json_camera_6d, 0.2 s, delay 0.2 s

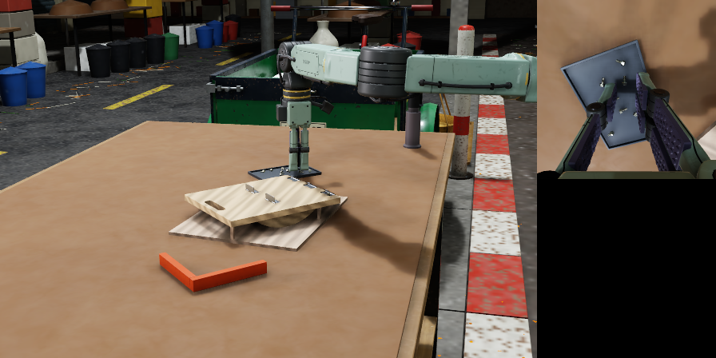R 69 -42 1747, 2 96 28, 14 28 -95, 22. Base. Camera 483, -2 -96 -28
{"arm": {"position": [0.069, -0.042, 1.747], "rotation": [0.990, -0.058, 0.125, 0.136, 0.276, -0.952], "gripper": 0.022}, "base": [0.000, 0.000, 0.000]}

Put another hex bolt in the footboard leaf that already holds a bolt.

{"arm": {"position": [0.068, -0.036, 1.750], "rotation": [0.995, -0.048, 0.091, 0.101, 0.278, -0.955], "gripper": 0.012}, "base": [0.000, 0.000, 0.000]}
